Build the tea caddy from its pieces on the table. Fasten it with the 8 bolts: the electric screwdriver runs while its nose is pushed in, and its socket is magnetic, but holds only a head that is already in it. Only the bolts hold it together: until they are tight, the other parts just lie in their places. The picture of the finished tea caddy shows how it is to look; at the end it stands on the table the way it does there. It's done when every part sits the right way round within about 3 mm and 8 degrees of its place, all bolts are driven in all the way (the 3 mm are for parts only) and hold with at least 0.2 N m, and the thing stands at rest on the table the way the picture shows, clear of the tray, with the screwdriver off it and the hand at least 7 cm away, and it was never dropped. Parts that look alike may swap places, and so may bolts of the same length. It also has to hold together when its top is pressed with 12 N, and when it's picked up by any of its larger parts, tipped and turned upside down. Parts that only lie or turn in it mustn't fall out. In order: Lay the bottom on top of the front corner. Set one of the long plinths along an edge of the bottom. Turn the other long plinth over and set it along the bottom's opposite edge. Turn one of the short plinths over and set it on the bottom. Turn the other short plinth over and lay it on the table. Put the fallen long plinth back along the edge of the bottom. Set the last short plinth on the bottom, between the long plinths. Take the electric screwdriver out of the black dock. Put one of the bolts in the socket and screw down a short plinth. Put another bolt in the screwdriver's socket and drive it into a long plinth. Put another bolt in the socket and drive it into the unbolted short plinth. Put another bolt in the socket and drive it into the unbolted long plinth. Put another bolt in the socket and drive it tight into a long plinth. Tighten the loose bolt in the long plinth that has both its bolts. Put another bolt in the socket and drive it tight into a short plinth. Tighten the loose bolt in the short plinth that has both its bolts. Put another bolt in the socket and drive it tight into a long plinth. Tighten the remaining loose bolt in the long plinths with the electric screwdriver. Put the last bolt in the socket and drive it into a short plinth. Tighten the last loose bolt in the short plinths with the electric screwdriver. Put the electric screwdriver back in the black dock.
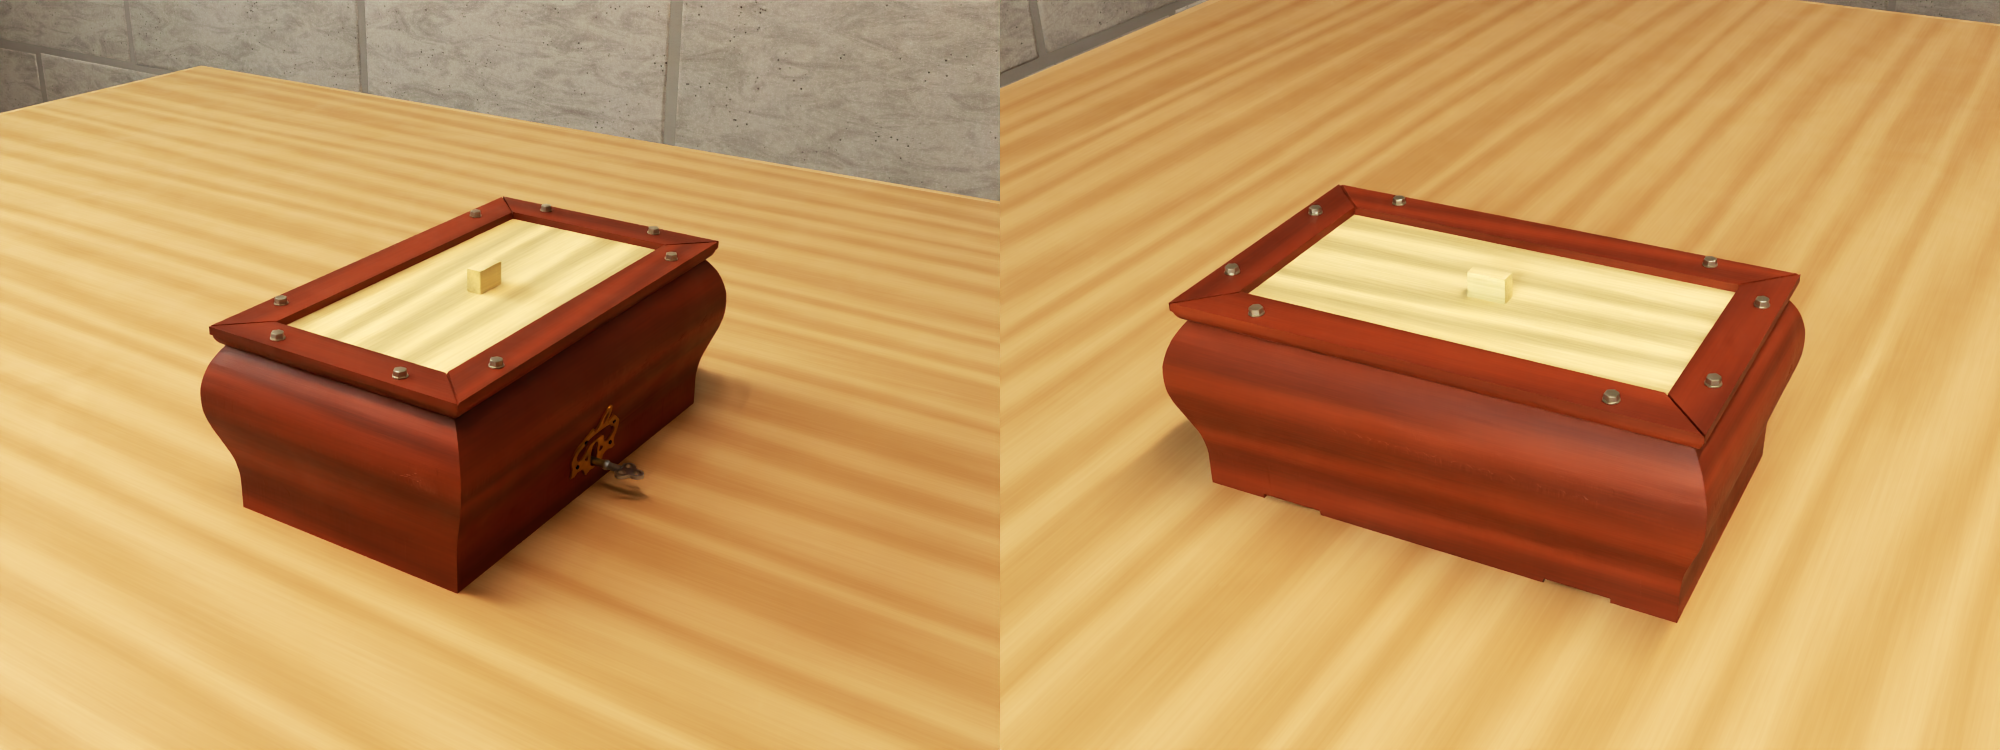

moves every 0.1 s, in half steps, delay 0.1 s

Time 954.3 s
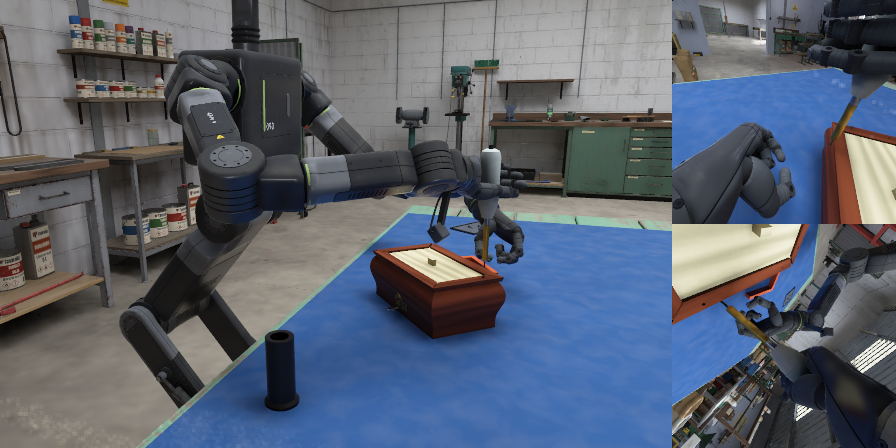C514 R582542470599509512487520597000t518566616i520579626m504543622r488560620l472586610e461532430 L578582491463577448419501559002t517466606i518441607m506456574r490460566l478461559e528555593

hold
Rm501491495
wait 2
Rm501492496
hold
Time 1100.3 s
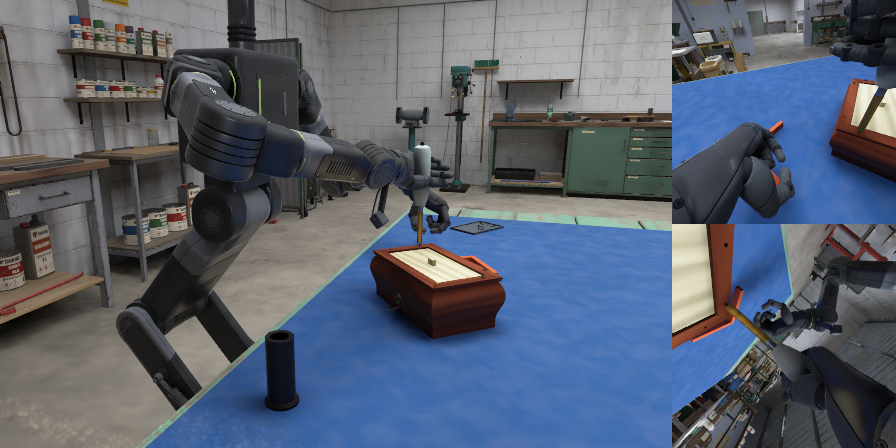C514 R558543507597508522477519595000t518567615i521579626m505542621r488559620l473579609e461516423 L554580541483587454407501537001t517465607i518441607m506457574r490459566l478461559e500562639

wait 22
Rt502520486
hold
hold
hold
hold
hold
hold
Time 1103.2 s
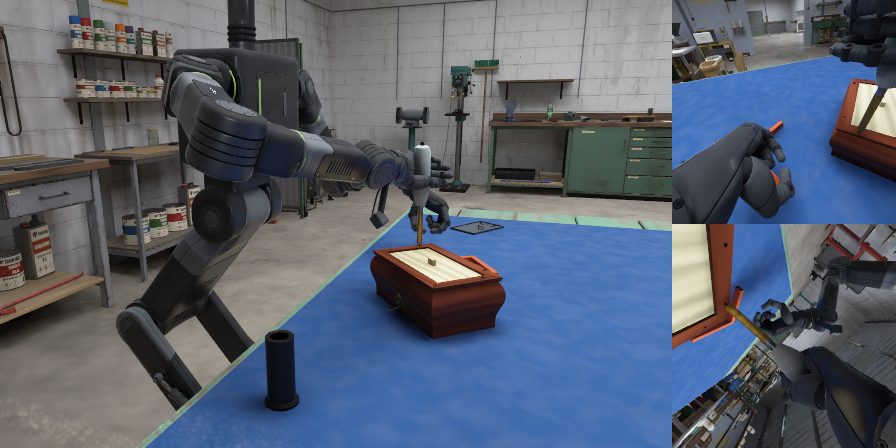C514 R558543507597508522477519595000t518567615i521579626m505542621r488559620l473579609e461516423 L554580541483587454407501537001t517465607i518441607m506457574r490459566l478461559e500562639

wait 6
R500500500
R500502500
R500504500
R500506500
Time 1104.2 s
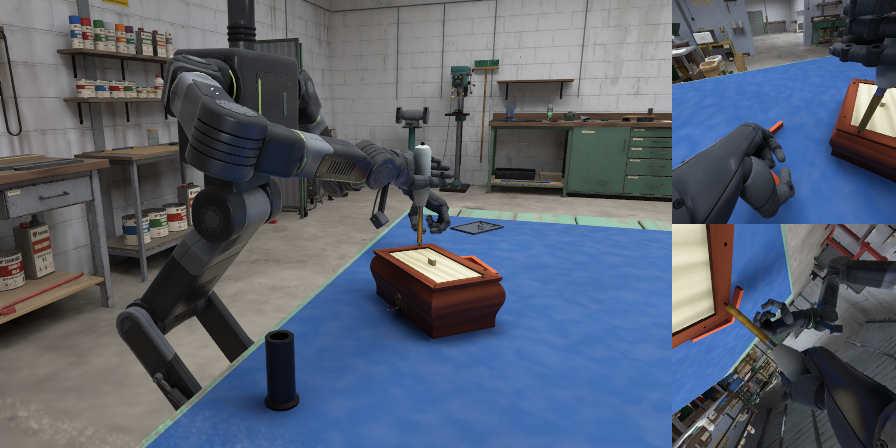C514 R558543507597508522477519595000t518567615i521579626m505542621r488559620l473579609e461517423 L553580541483587454407501537001t517465607i518441607m506457574r490459566l478461559e500562639

R500506500
R500506500
R500506500
R500506500499500498500
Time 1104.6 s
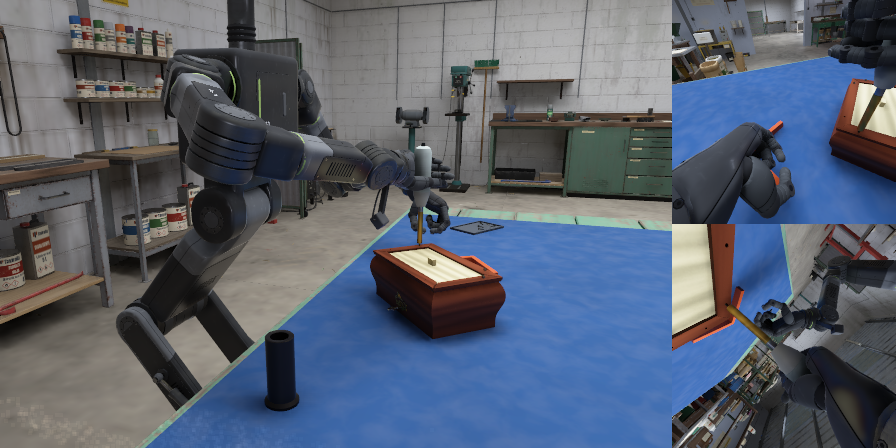C514 R558544507597508522477518595000t518567615i521579626m505542621r488559620l473579609e461518424 L553580541483587454407501537001t517465607i518441607m506457574r490459566l478461559e500562639

hold
hold
hold
hold
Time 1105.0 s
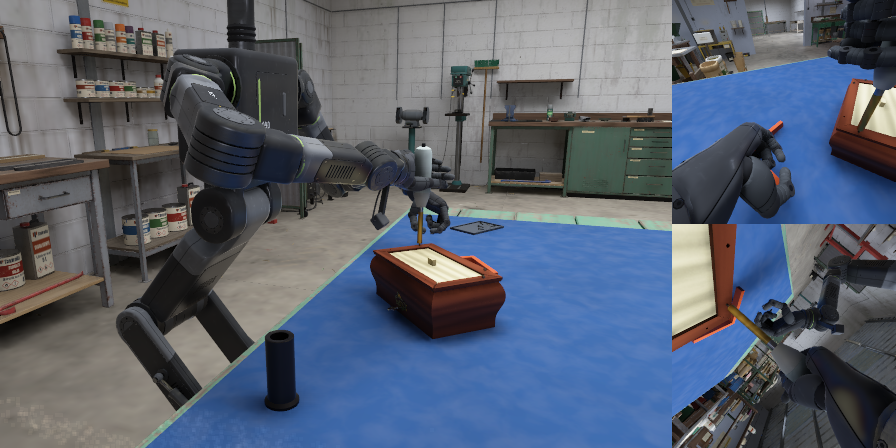C514 R558544507597508522477518596000t518567615i521579626m505542621r488559620l473579609e460519424 L553580541483587454407501537001t517465607i518441607m506457574r490459566l478461559e500562639

hold
R498506501
hold
hold
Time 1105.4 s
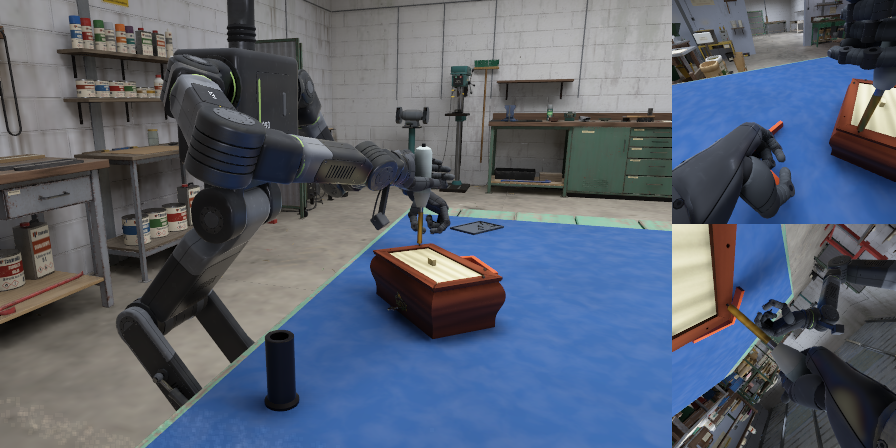C514 R558544507597508522477518596000t518567615i521579626m505542621r488559620l473579609e460519424 L553580541483587454407501537001t517465607i518441607m506457574r490459566l478461559e500562639

R500506500
hold
hold
R498504501
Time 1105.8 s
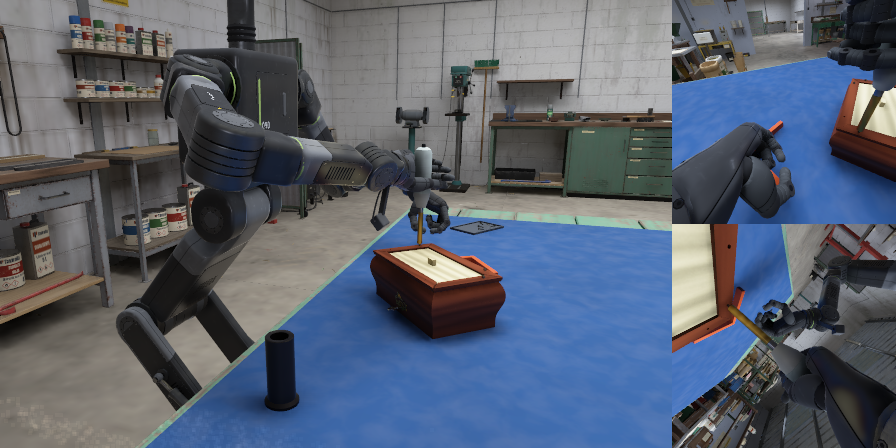C514 R558544507597508522477518596000t518567615i521579626m505542621r488559620l473579609e460520424 L553580541483587454407501537001t517465607i518441607m506457574r490459566l478461559e500562639

hold
hold
R498504501
hold
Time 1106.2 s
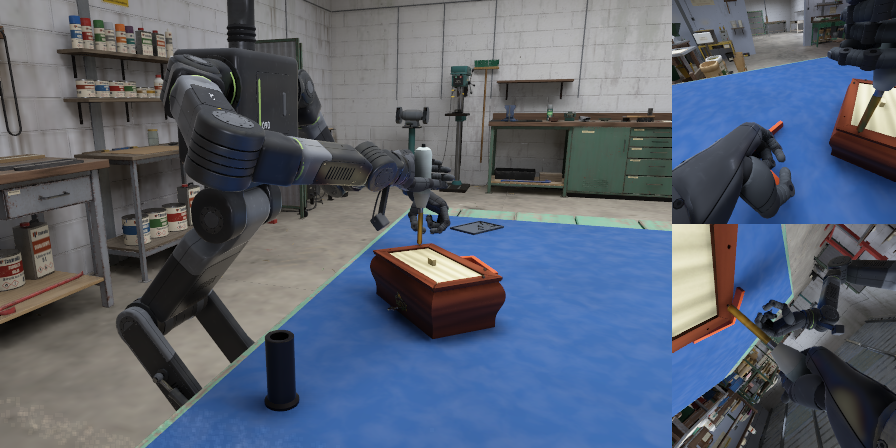C514 R558544507597508522477518595000t518567615i521579626m505542621r488559620l473579609e460520424 L553580541483587454407501537001t517465607i518441607m506457574r490459566l478461559e500562639

hold
hold
hold
hold
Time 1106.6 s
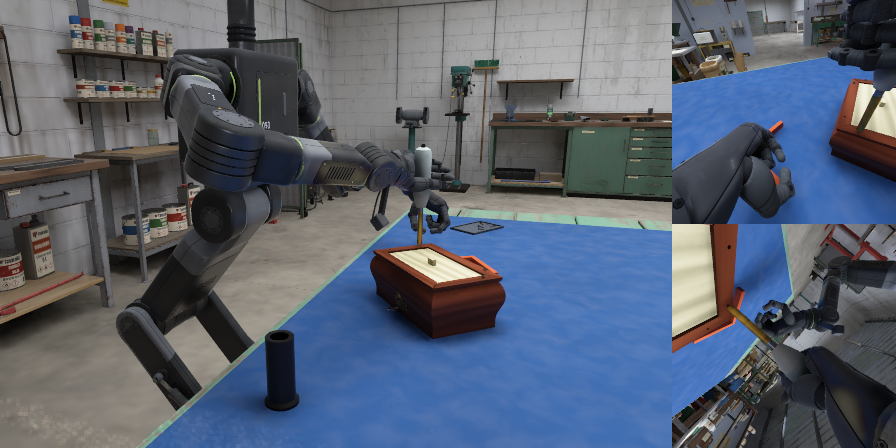C514 R558544507597508522477518595000t518567615i521579626m505542621r488559620l473579609e460520424 L553580541483587454407501537001t517465607i518441607m506457574r490459566l478461559e500562639

hold
hold
hold
hold
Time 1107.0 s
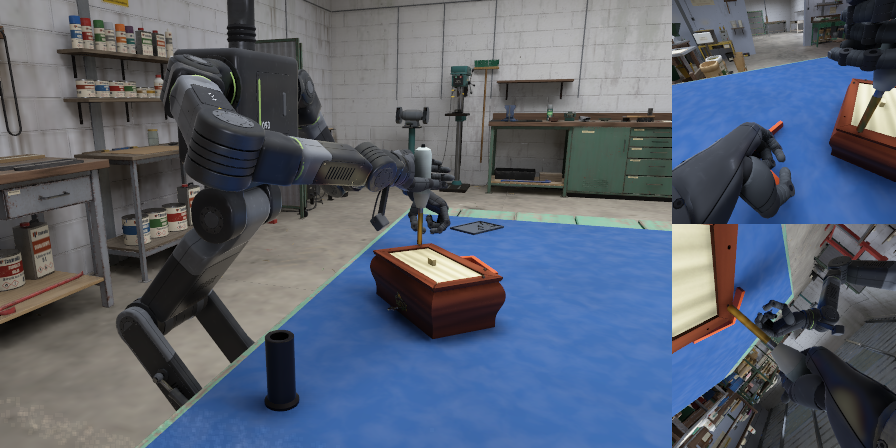C514 R558544507597508522477518595000t518567615i521579626m505542621r488559620l473579609e460520424 L553580541483587454407501537001t517465607i518441607m506457574r490459566l478461559e500562639

hold
hold
hold
hold
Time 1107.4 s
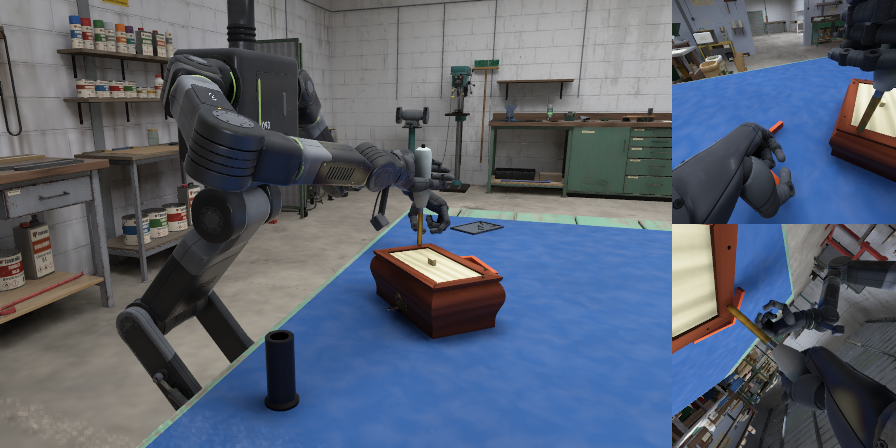C514 R558544507597508522477518595000t518567615i521579626m505542621r488559620l473579609e460520424 L553580541483587454407501537001t517465607i518441607m506457574r490459566l478461559e500562639

hold
hold
hold
hold
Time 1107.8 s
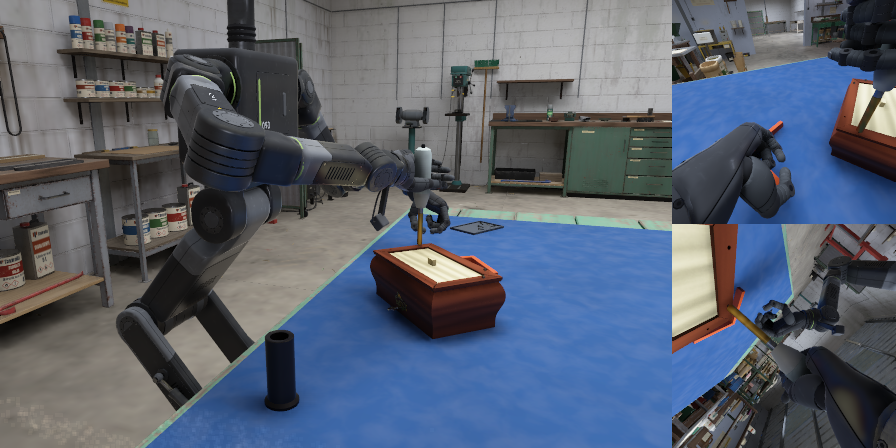C514 R558544507597508522477518595000t518567615i521579626m505542621r488559620l473579609e460520424 L553580541483587454407501537001t517465607i518441607m506457574r490459566l478461559e500562639

hold
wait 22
R498502501
R498498501
R498494501e507480497
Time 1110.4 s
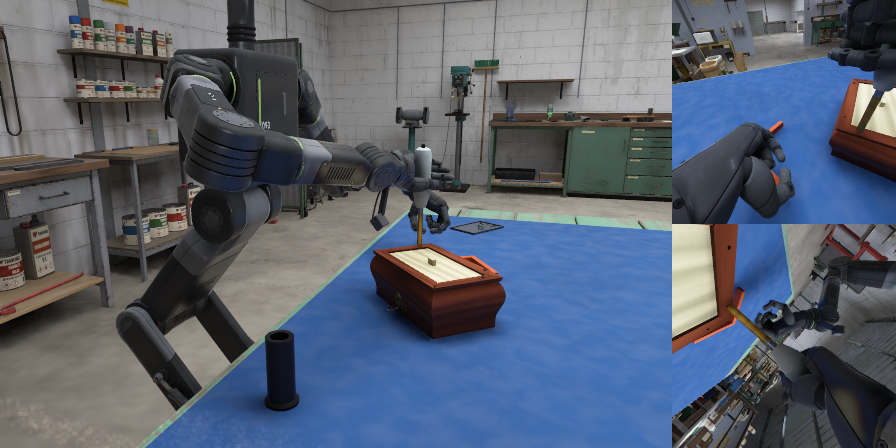C514 R558544507597508522477518595000t518567615i521579626m505542621r488559620l473579609e460519424 L553580541483587454407501537001t517465607i518441607m506457574r490459566l478461559e500562639

R496490501
R496484501
R500478500
R499476498
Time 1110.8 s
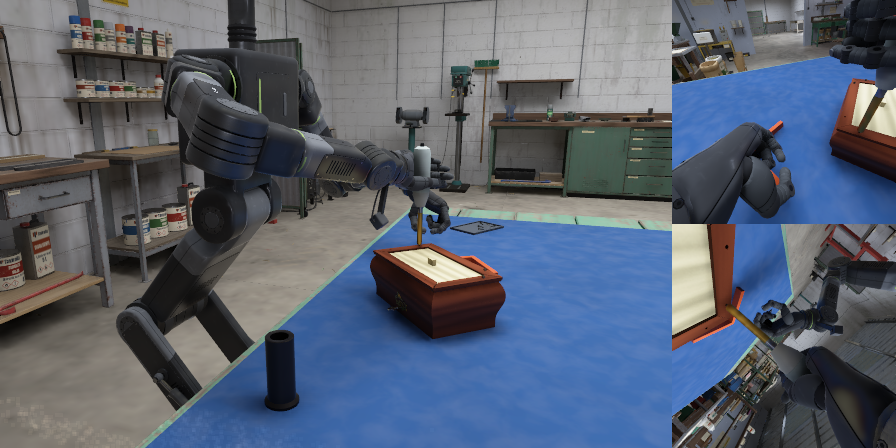C514 R558542507597507522477519595000t518567615i521579626m505542621r488559620l473579609e462513423 L554580541483587454407501537001t517465607i518441607m506457574r490459566l478461559e500562639

R499478498
R499480498
R500486500t501520486
R500492500
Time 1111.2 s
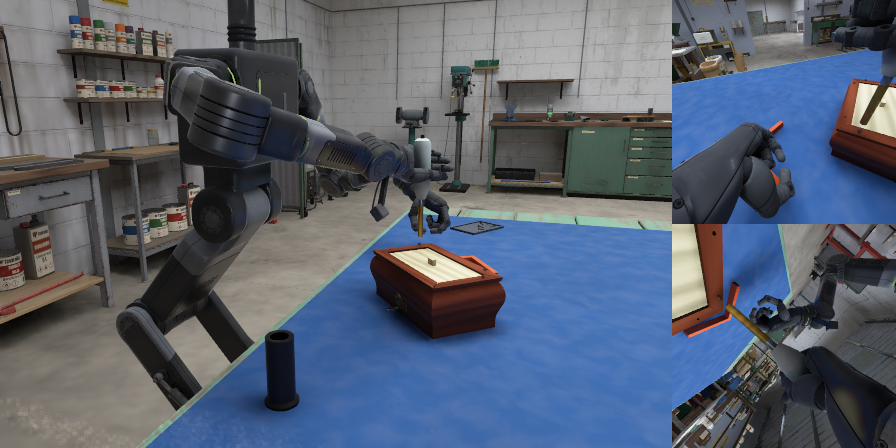C514 R558539507597507522477519595000t518567615i521579626m505542621r488559620l473579609e463508422 L554580541483587454407501537001t517465607i518441607m506457574r490459566l478461559e500562639

hold
hold
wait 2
R498496501
hold
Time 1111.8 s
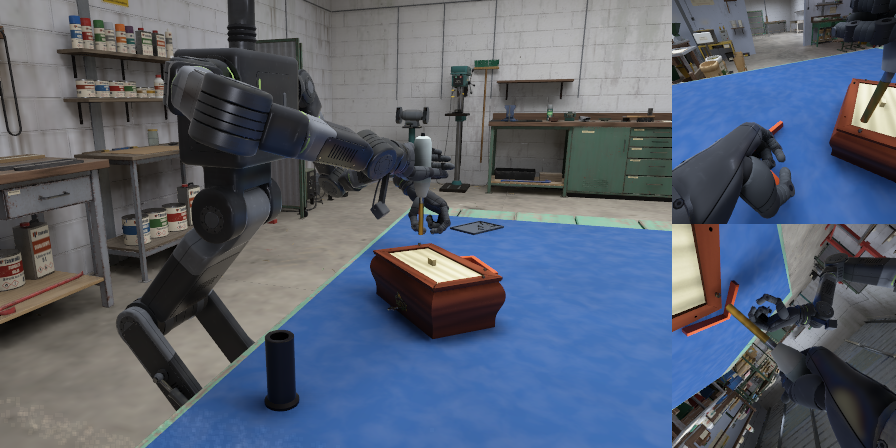C514 R558538507597507522477519595000t518567615i521579626m505542621r488559620l473579609e463508422 L554580541483587454407501537001t517465607i518441607m506457574r490459566l478461559e500562639

hold
hold
hold
hold
hold
hold
hold
hold
hold
hold
hold
hold
hold
Rm501492496
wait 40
Rt501519487
hold
Rm501492496
hold
hold
Rm501492496
hold
hold
hold
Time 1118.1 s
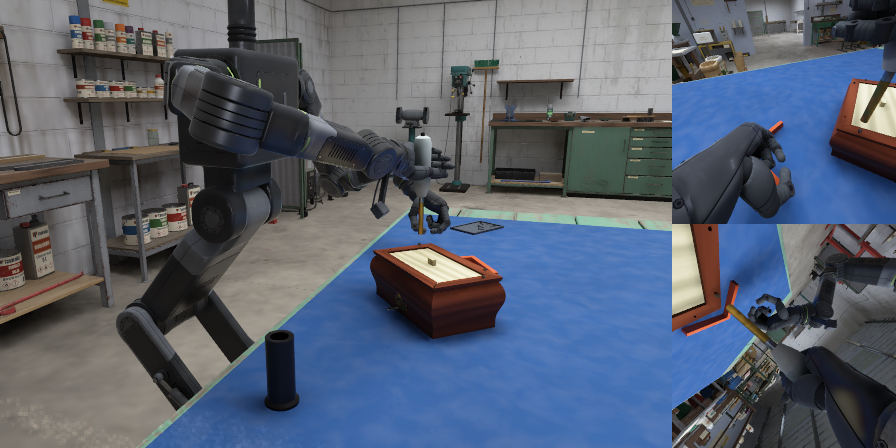C514 R558538507597507522477519595000t518567615i521579626m505543622r488559620l472578609e463508422 L554580541483587454407501537001t517465607i518441607m506457574r490459566l478461559e500562639

hold
hold
hold
hold
hold
hold
hold
hold
Rl499500500
hold
hold
hold
Rt502521485m501490494l501499500
hold
hold
hold
Rm501491495
hold
hold
hold
Rl499500500
hold
Rl500499500
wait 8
Rm501492496
hold
Rt502520486 L502498499
L518494502496500489500
L538490505493500475500
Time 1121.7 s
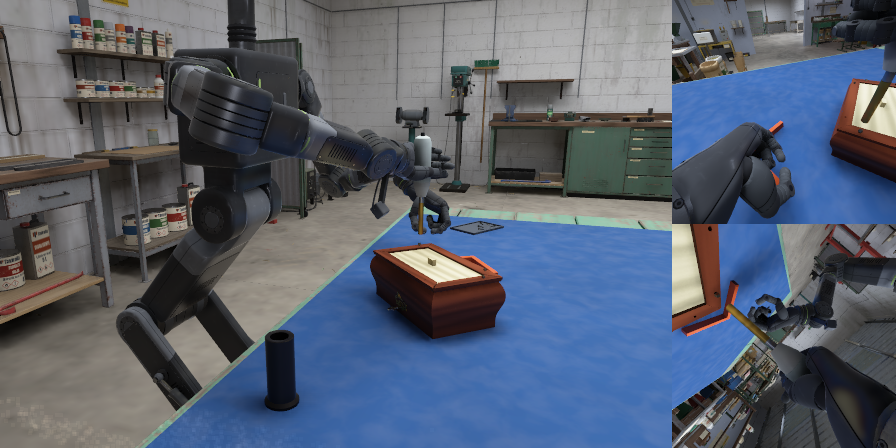C514 R558538507597507522477519595000t518567615i521579626m505543622r488559620l472577609e463508422 L555580541486587453407504537001t517465607i518441607m506457574r490459566l478461559e500562639

R500488500 L553482520490500468500
R500478500 L562472538492498467500
R506464504503500503500l499500500 L568462560493498471500
R513456512510498505500 L569456574496498474500
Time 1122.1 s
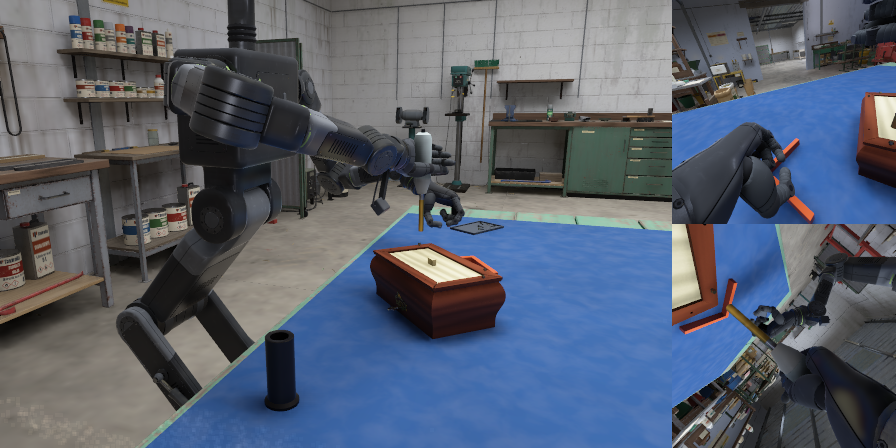C514 R558535507597507522477518596000t518567615i521579626m505543622r488559620l472577609e464505422 L567575548505586449410526535001t517465607i518441607m506457574r490459566l478461559e499559645

R526454524520498507500 L565454585498498479500
R537458531530496510500l501499500 L556454586500498483500
R546460536534496511500 L549454588502498489500
R550470535539496513500 L543456591504496494500
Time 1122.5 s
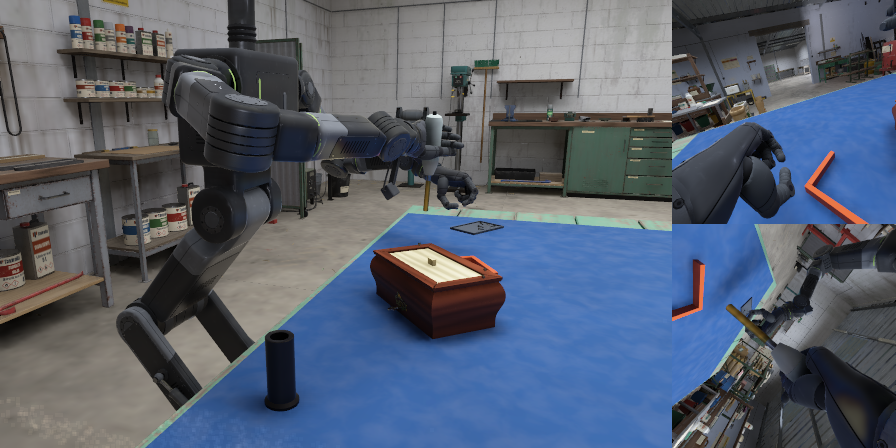C514 R566527513596509526474499596000t518567615i521579626m505543622r488559620l472576609e467520427 L579566565516584449414537534001t517465607i518441607m506457574r490459566l478461559e501545658

R548472535538496511500 L535460596507496502500
R539480530533498509500 L526464601509498507500
R528482522524498506500 L521462605511498513500
R516488513517500504500 L514462604513498518500
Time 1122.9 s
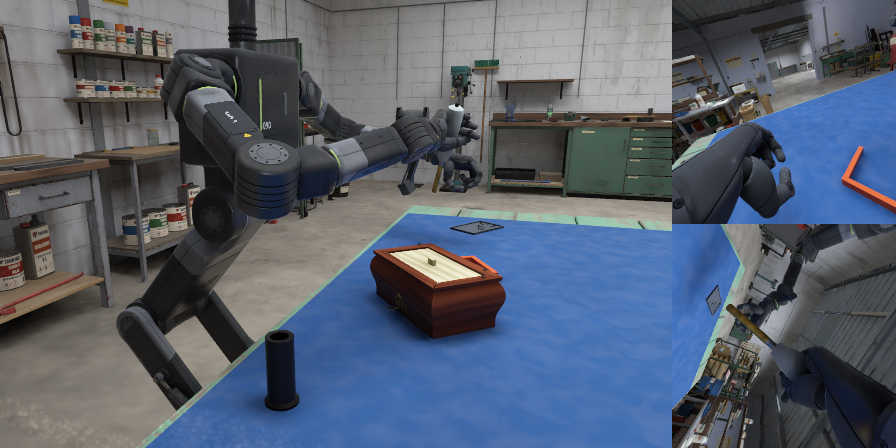C514 R575524520595509530472475593000t518567615i521579626m505543622r488559620l472576609e473534438 L586559586513588454412532535001t517465607i518441607m506457574r490459566l478461559e503522671

R504492505510500503500 L503464593516498524500
L493472578517498528500
R499496496 L480480559516500530500
L473486540514500531500
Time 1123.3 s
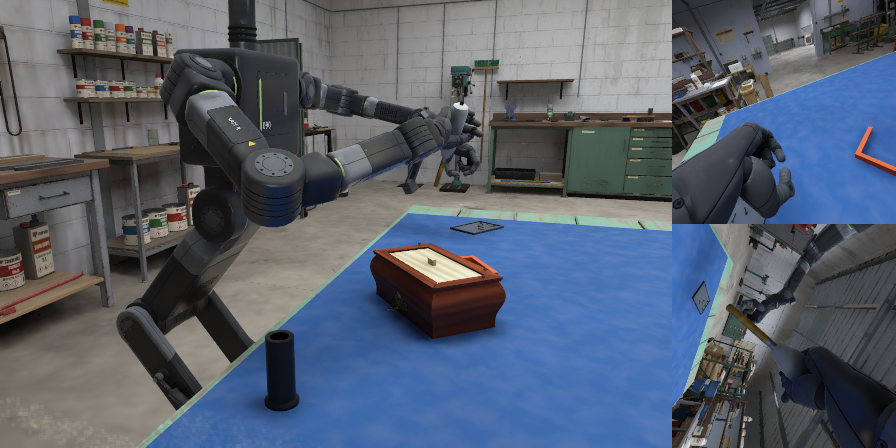C514 R576523520595508531473471592000t518567615i521579626m505542622r488559620l472576609e474537440 L586553603497593464407511536001t517465607i518441607m506457574r490459566l478461559e504499675

L478490521509500522500
hold
hold
Rm501492496 L497498499
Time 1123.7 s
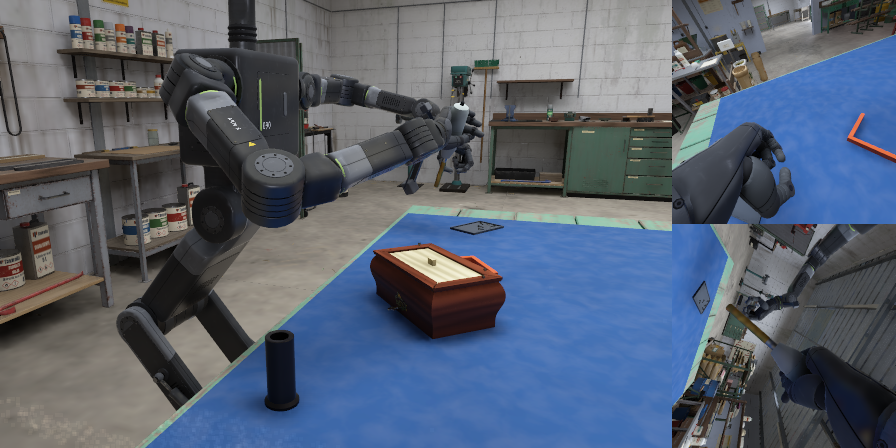C514 R576523520595508531473471592000t518567615i521579626m505542622r488559620l472576609e474537440 L583552606488594468407500536001t517465607i518441607m506457574r490459566l478461559e504495675

hold
hold
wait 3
B501505500
Rl499500500 B503516501
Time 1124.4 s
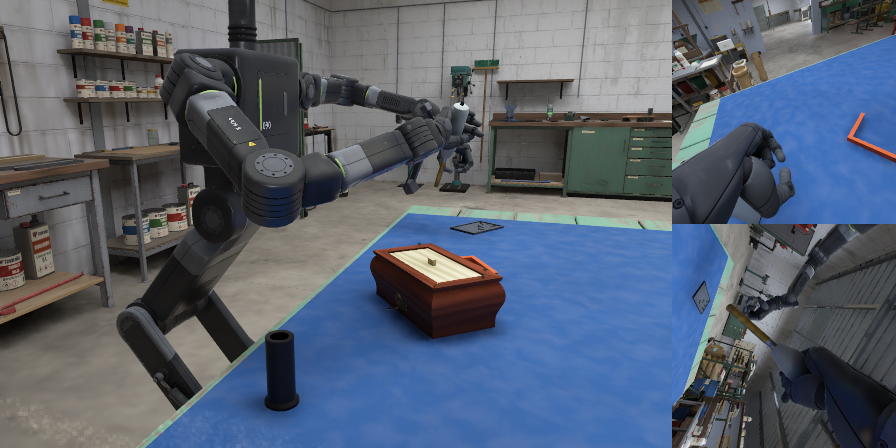C514 R576523520595508531473471592000t518567615i521579626m504543622r488559620l472576609e474537441 L583553606488594468407501536001t517465607i518441607m506457574r490459566l478461559e504495675

B505528501
B508538502
Rl501499500 B509547502
B510552503
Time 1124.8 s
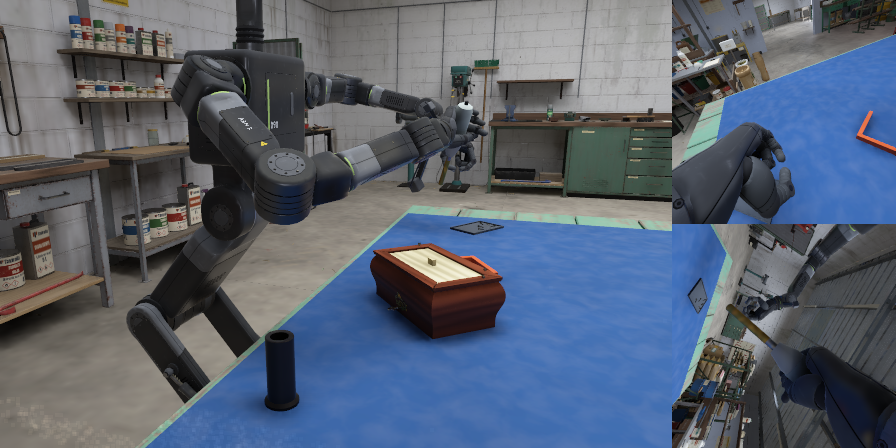C514 R583523532595508531472471592000t518567615i521579626m504543622r488559620l471576610e483536454 L590552617488594468407501536001t517465607i518441607m506457574r490459566l478461559e512495689

B510554503
B510552503
Rt501520487 B509548502
B508541502
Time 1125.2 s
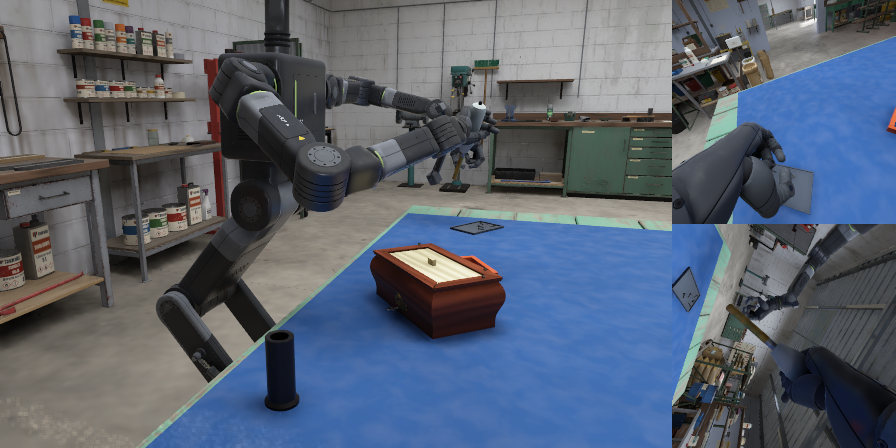C514 R596523554594508532471472592000t518567615i521579626m504543622r488559620l472575610e496537474 L602553639488594467406500535001t517465607i518441607m506457574r490459566l478461559e523495709

B507531502
Rt502522485 B504520501
hold
hold
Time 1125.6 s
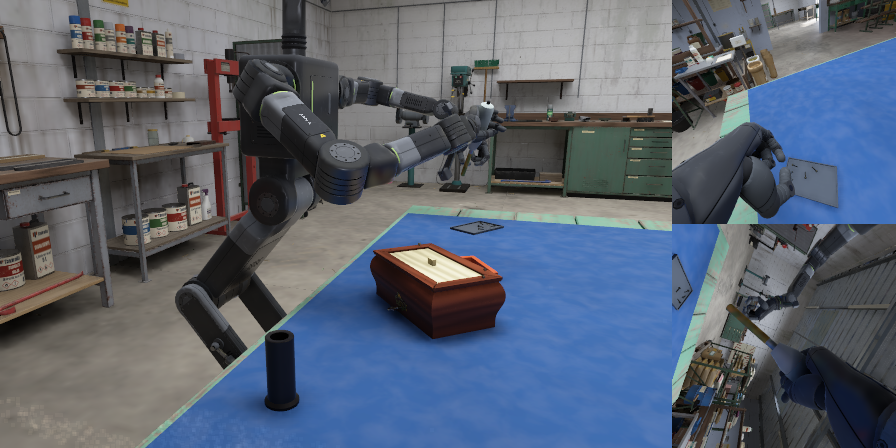C514 R602523565594508532471472591000t518565616i521579626m504543622r488559620l472575610e501537482 L608553650488594467406500535001t517465607i518441607m506457574r490459566l478461559e527494717

hold
hold
hold
Rl499500500
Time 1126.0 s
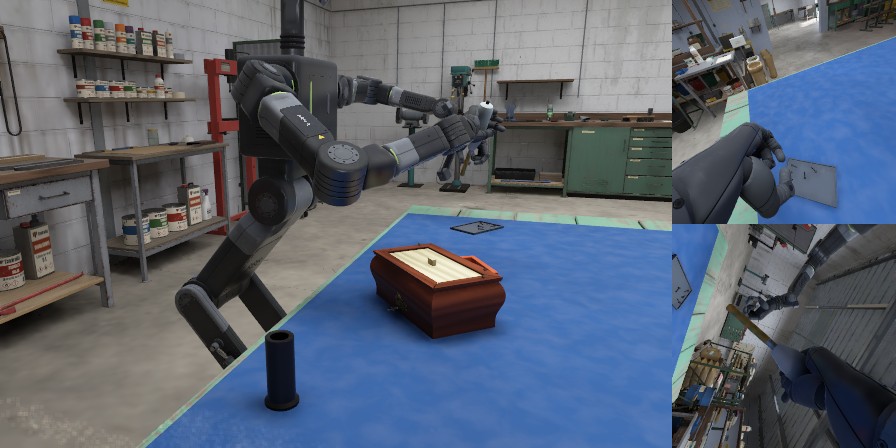C514 R601523563594508532471471591000t518565616i521579626m504543622r488559620l472575610e501537482 L607552649489594468406501535001t517465607i518441607m506457574r490459566l478461559e527495717

Rm501492496
hold
hold
Rl501500499
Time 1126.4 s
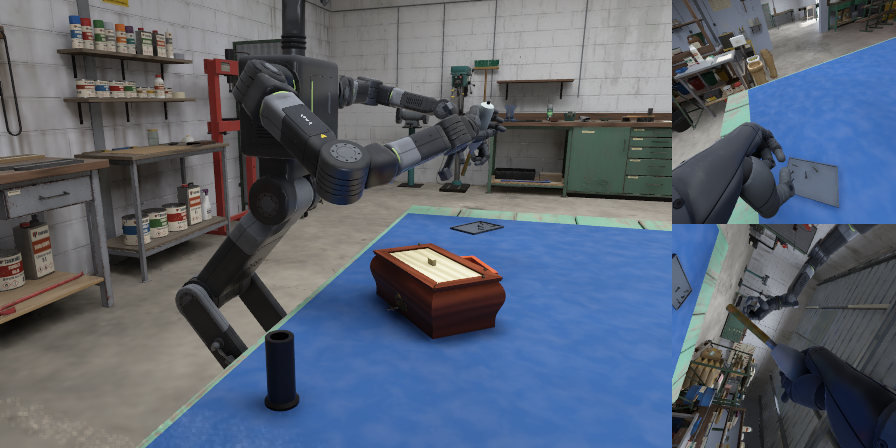C514 R602523564594508532471471591000t518565616i521579626m504543622r488559620l471575610e501537482 L608553650489594468406501535001t517465607i518441607m506457574r490459566l478461559e527495717

hold
Rl501499500
Rt503522484i500496500m501491494l501497500
hold
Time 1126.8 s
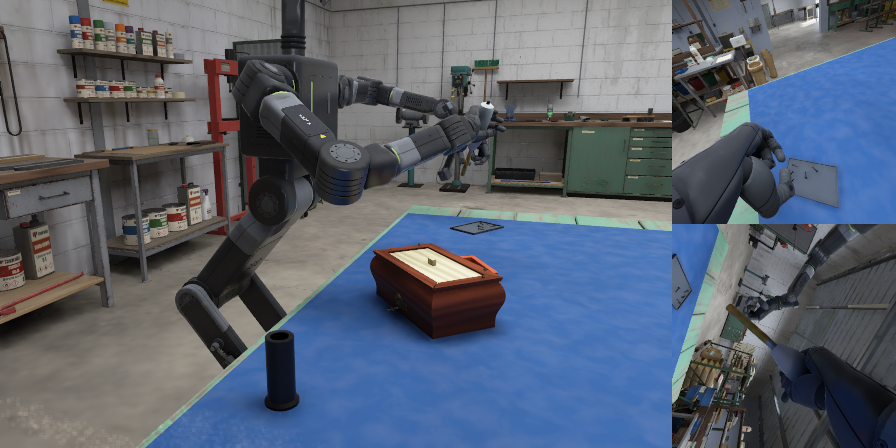C514 R602523564594508532471471591000t518566616i521579626m505543622r488559620l472574609e501537482 L608553650489594468406501535001t517465607i518441607m506457574r490459566l478461559e527495717

Ri500495500m501491495
Rl500499500
Rl500499500
hold
Rl500499500 Lt500502500i500498500
R495494493l500499500 L500502496500506500500t500505500i499495500
R493490488 L502508493502514499500t500504500
